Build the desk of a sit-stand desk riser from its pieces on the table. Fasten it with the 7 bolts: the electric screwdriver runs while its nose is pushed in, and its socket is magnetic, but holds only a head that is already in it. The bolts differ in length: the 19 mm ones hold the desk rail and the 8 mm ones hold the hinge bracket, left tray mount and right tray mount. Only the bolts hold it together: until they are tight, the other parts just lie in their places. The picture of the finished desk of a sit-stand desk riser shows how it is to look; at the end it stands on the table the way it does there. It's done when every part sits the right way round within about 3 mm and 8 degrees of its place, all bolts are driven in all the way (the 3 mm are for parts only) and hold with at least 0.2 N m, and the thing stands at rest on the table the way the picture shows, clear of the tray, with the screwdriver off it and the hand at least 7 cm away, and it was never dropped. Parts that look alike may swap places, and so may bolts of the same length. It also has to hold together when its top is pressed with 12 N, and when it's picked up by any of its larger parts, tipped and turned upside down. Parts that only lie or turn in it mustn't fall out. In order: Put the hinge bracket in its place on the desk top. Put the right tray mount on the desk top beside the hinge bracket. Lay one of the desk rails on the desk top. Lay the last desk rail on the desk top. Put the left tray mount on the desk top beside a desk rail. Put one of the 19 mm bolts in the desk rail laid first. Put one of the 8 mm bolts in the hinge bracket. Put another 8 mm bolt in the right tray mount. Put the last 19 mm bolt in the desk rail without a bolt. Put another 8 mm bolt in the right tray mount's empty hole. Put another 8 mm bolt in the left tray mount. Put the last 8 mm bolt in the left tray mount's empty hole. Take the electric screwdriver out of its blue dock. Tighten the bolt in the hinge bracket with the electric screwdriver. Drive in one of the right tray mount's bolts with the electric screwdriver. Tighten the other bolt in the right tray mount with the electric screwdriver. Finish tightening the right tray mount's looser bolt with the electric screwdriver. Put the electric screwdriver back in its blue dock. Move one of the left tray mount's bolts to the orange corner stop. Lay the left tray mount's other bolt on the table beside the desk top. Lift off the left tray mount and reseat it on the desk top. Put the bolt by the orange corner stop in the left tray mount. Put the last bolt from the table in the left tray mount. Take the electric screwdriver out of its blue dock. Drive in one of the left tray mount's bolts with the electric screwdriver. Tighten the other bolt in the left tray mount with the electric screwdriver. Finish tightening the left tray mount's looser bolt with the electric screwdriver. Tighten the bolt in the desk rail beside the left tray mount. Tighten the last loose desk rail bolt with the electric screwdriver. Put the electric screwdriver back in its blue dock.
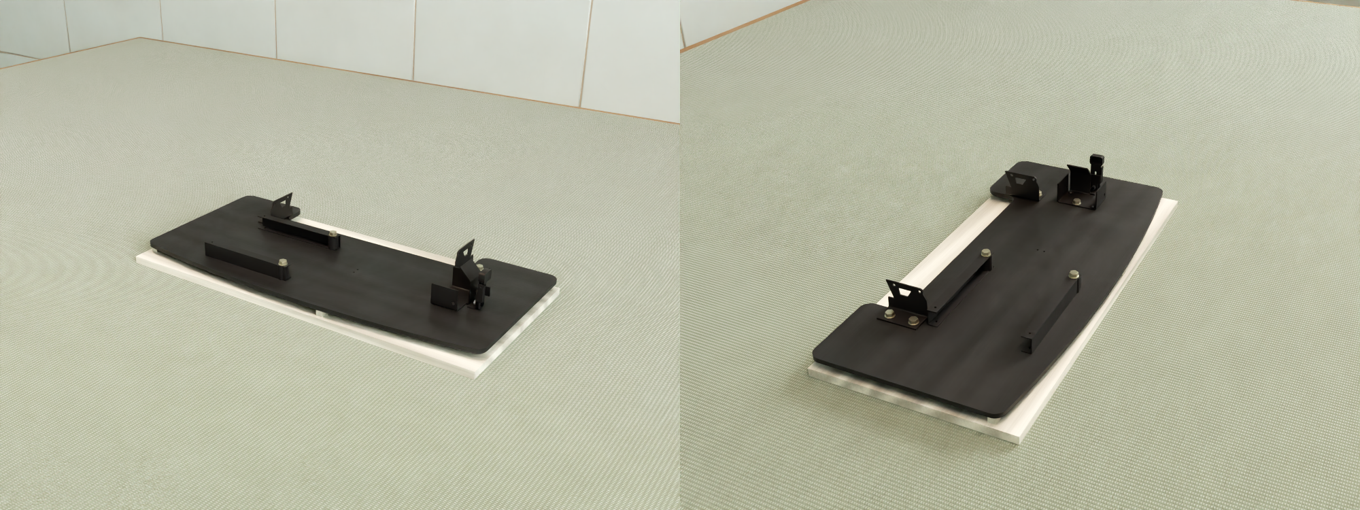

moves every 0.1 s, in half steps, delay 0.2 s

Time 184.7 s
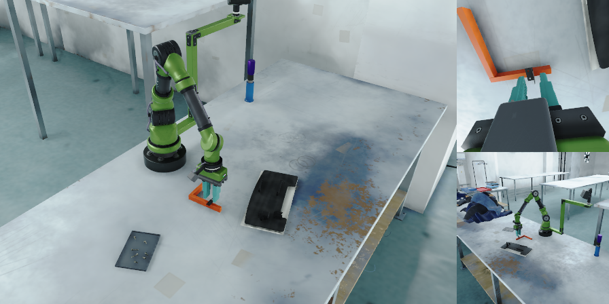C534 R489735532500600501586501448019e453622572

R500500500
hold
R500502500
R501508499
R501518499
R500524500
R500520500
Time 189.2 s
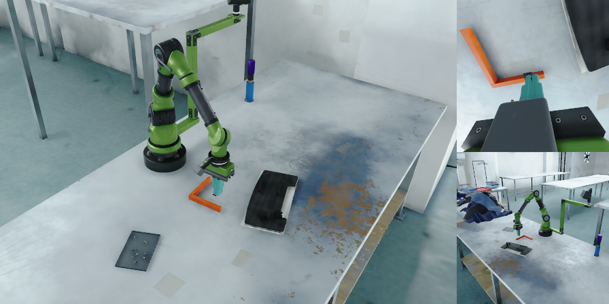C534 R497730535500600500581500441000e454621574

R594498540500562500500
R594496540500564500500
R594498540499566499500
R595502539499566499500
R594504540500564500500
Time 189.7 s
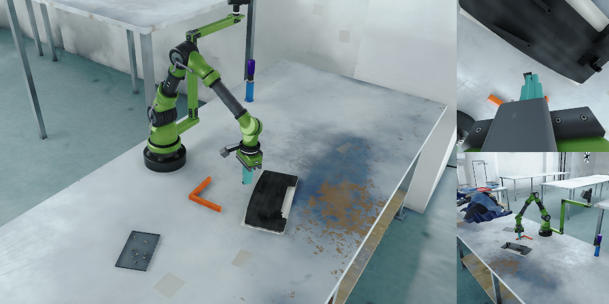C534 R523728546500600500538500408000e466624575

R594506540500562500500
R594510540500556497500
R588518537500548497500
R571534530500532497500
R552546521499516499500
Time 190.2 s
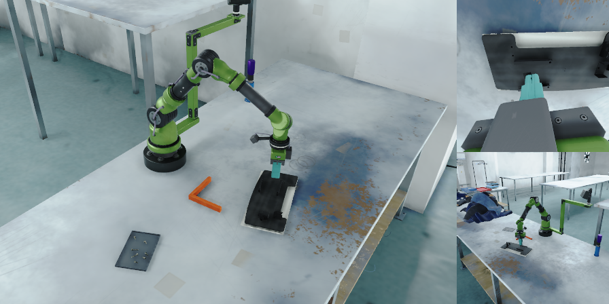C534 R549730557500600500482500402000e483632578

R529542510500506500500
R510528501
R501516499
R500508500
R500504500
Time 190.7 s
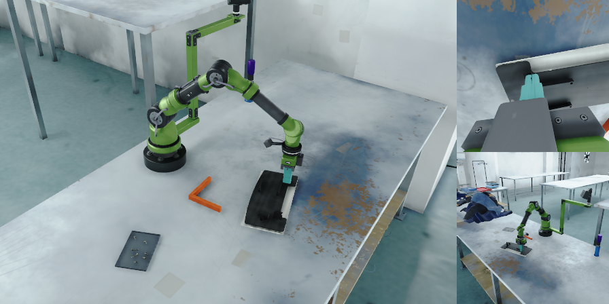C534 R558739561500600500470500405000e495641578

hold
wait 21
R500502500
R499504501
R497506500
R500506500
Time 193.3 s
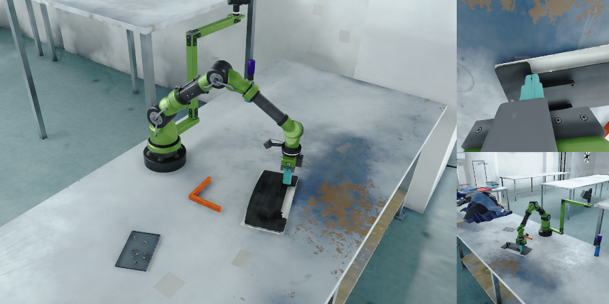C534 R558740560500600500470500404000e495641578

R500504500
R500502500
hold
hold
hold
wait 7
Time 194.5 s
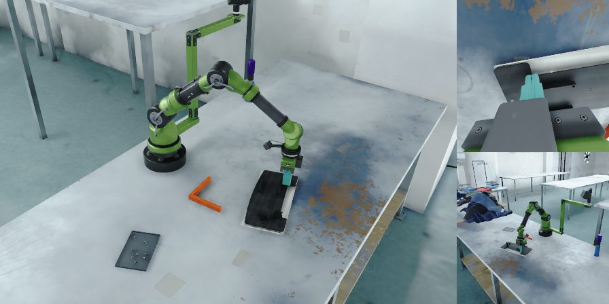C534 R558741561500600500470500405000e495642578

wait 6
R500500500500500500514
R500500500500500500509
hold
hold
hold
hold
hold
R500496500
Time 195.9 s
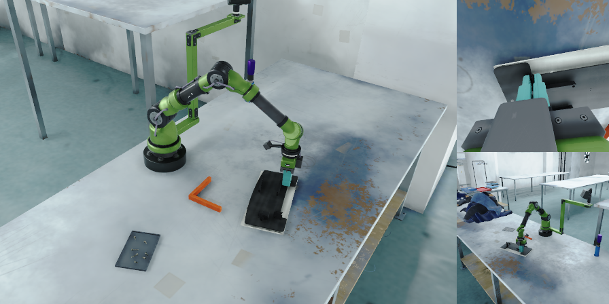C534 R558741561500600500470500405008e495642578

R500488500
R500474500
R500466500500500500512
R500470500
R500478500
R500488500
